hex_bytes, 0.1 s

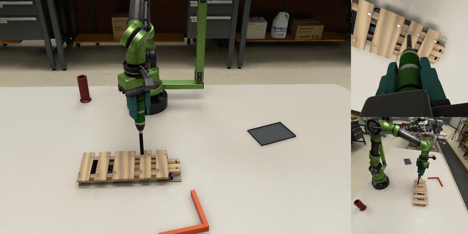R -103 510 790, 0 100 0, 81 0 59, 31. Camera 723, 0 56 83, 100 0 0

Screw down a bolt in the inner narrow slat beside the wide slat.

7E88107FF800800800FF5
